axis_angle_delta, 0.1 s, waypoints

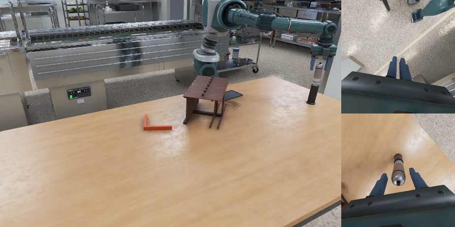R 446 -586 207, 3 2 -100, 97 -23 3, 60. L 381 269 307, 0 0 -100, -87 50 0, 9. Base. Camera -412 -1907 621, 4 89 -45, 100 -5 0

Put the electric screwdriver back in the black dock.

right position: 0.0 0.0 6.5; rotation: 0.75 -0.66 -0.01 0.4
left position: 0.0 0.0 0.1; rotation: -0.70 0.72 0.07 0.3; gripper: 1.0
base: 0.0 0.0 0.0
